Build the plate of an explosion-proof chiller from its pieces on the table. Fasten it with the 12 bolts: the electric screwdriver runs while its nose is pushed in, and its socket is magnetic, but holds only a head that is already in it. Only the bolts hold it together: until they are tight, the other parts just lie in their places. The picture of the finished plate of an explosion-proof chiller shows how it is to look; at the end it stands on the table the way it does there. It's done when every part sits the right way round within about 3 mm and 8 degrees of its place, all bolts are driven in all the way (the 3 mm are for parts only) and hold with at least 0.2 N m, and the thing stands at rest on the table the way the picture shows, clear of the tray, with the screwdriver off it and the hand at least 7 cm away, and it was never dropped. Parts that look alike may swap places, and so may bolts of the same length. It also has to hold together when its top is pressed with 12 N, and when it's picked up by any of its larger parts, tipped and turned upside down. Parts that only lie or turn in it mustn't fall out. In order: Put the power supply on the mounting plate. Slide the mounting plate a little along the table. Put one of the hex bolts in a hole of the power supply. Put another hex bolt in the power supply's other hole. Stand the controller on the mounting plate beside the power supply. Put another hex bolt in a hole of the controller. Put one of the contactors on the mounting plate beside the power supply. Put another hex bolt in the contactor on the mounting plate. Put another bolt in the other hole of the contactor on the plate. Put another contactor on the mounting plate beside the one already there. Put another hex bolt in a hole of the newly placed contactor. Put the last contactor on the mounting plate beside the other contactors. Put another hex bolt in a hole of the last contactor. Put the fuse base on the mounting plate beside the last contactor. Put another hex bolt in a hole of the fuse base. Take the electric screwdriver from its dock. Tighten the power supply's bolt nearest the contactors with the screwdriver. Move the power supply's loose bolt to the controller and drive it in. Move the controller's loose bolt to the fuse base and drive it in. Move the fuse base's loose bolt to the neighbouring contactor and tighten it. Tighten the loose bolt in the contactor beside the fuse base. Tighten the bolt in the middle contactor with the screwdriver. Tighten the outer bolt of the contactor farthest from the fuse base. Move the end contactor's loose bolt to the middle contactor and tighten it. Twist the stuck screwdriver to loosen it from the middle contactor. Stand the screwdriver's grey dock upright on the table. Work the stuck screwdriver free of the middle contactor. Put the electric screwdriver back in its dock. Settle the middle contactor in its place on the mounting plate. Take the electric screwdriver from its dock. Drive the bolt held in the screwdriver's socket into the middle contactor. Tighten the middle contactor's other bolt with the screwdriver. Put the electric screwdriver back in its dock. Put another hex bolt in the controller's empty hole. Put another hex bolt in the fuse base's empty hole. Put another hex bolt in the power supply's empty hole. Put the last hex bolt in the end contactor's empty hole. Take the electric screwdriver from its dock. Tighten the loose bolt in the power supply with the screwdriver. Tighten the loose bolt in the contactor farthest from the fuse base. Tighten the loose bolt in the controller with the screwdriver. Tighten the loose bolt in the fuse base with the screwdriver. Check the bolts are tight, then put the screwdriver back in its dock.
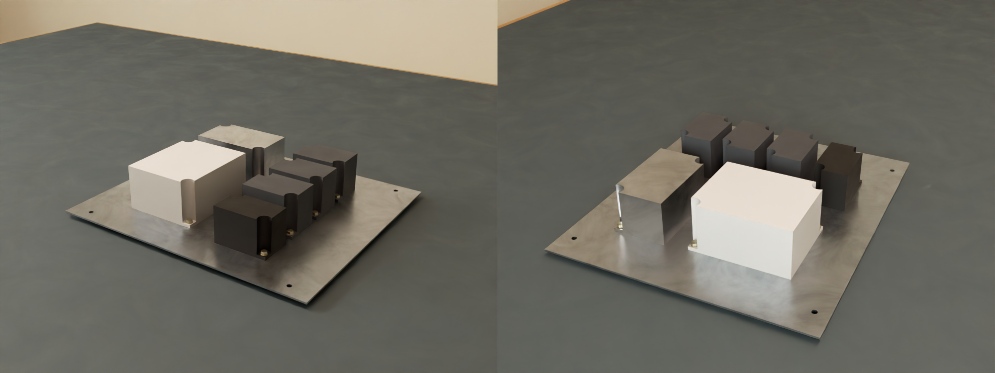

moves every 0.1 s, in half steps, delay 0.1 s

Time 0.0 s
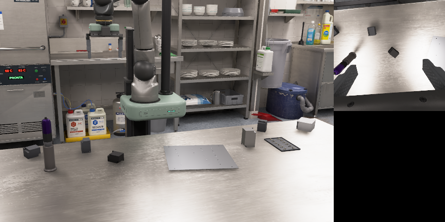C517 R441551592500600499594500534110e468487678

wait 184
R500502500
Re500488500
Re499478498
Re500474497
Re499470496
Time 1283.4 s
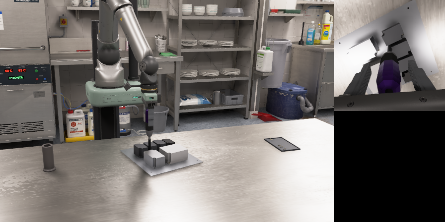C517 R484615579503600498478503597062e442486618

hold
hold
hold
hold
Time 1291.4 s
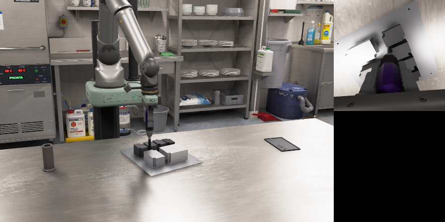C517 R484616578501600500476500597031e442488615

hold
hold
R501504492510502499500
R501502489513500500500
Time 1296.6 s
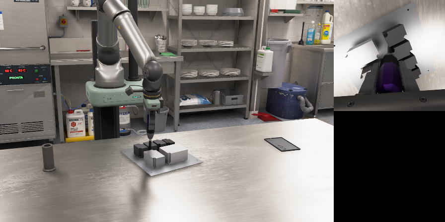C517 R486616573497599515476485596031e441496608

R499506496
R499504496507502496500
hold
R499506496
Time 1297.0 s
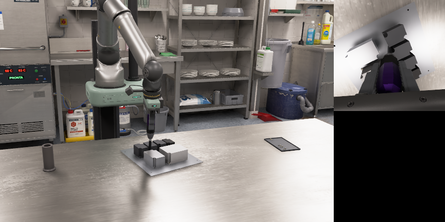C517 R486616573497599515476485596031e441496608

hold
hold
hold
hold
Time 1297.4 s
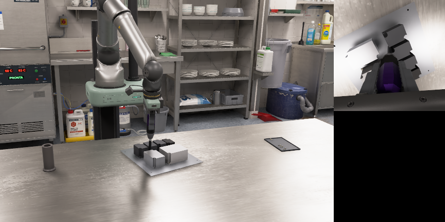C517 R486616573497599515476484596031e441496608

hold
hold
hold
hold
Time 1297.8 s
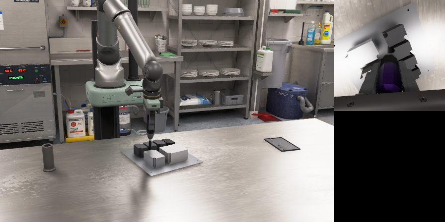C517 R485616573497599515476485596031e441496608

hold
hold
hold
hold
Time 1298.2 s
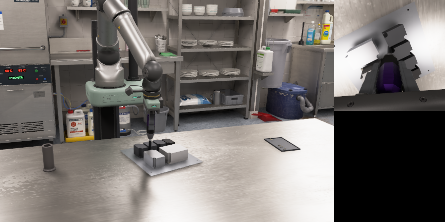C517 R485616573498599515475485596031e440496607

hold
hold
hold
hold
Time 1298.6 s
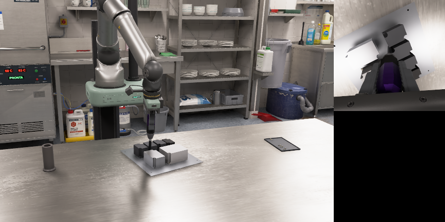C517 R485616573498599515476485596031e441496608

hold
hold
hold
hold
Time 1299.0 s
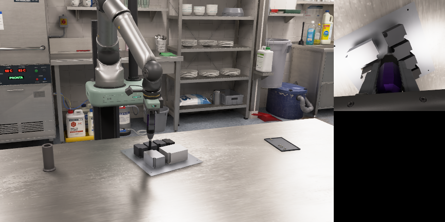C517 R486616573498599515476485596031e440496607

hold
hold
hold
R500508497
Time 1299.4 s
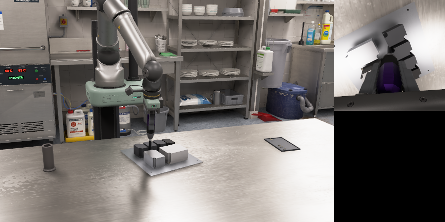C517 R486616573497599515476485596031e441496607

R500506497
hold
hold
hold
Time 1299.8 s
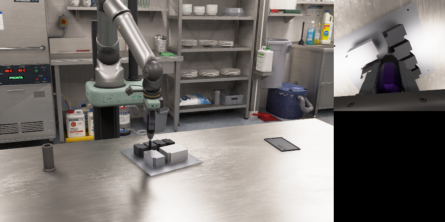C517 R486616573497599515476484596031e441496608

hold
hold
R499506498
R498502501503504497500
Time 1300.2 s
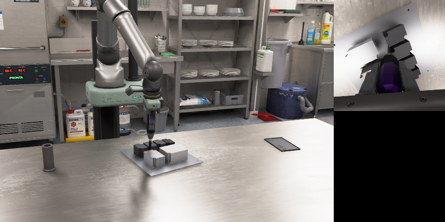C517 R486616573498599515475485596031e440496608

R498500504500504497500
R500500506499502496500
R498502507499502496500
R499504508497500497500
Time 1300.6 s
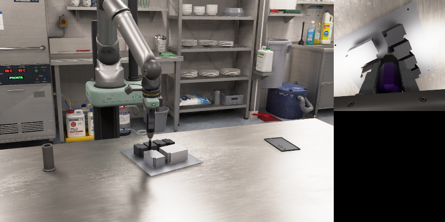C517 R485616574499599512476488596030e440494609

R499502508496500498500
R498502507
hold
hold
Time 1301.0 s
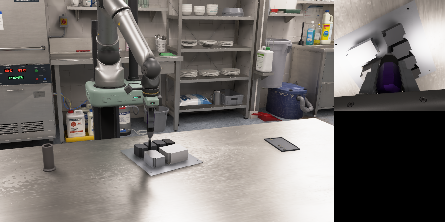C517 R485616575500600509477491597031e440492611

hold
hold
hold
hold
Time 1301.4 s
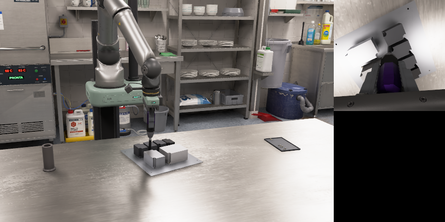C517 R485616576500600509477491597031e441492611

hold
R498504501503500497500
hold
hold
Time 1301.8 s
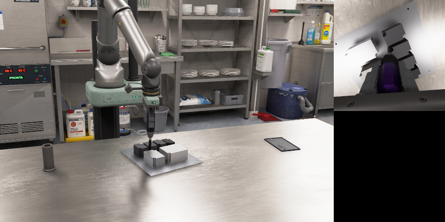C517 R485615576500600509476491597031e441492612

hold
hold
hold
R498502501
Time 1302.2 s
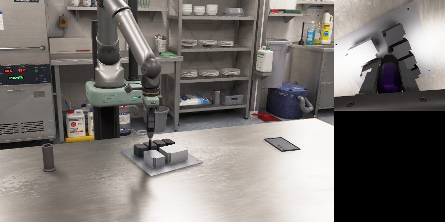C517 R485615575500600510476491597030e440492611

R498494501
R500492500
R500486500
R499486498
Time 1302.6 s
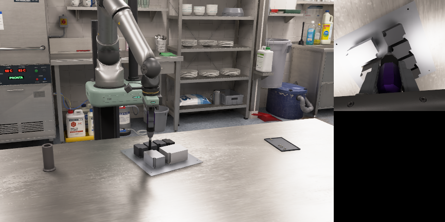C517 R485615576500600508476492597031e440492612

R499486498
hold
hold
hold
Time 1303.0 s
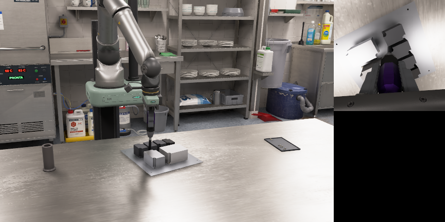C517 R485615576500600509476491597030e440491612

hold
hold
hold
hold
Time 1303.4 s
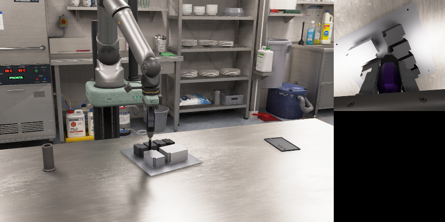C517 R485615576500600509477492597030e440491612

R502488499
hold
R500490500
hold
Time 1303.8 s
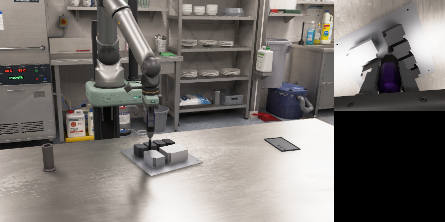C517 R485614576500600508477492597031e440491612

hold
hold
hold
R501494502
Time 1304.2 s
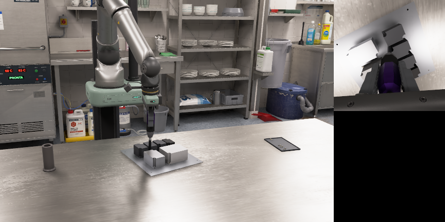C517 R485614575500600509477491597030e440491612

R501498502
R500502500
R499504498
R499506498
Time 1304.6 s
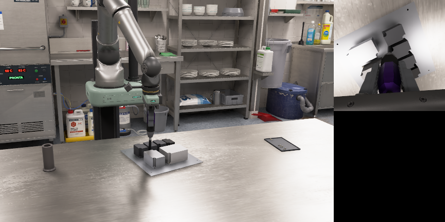C517 R485614575499600509476491597031e440491612

R500504500
hold
hold
hold
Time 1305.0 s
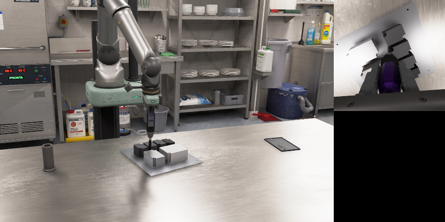C517 R485614575499600509476492597031e440491612

hold
hold
hold
hold
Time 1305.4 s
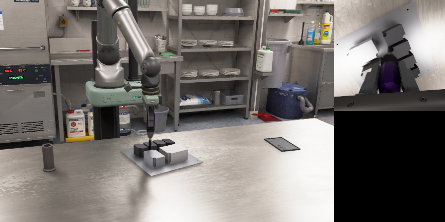C517 R485614575500600509477491597031e440491612

hold
R500508500502500499531
hold
hold
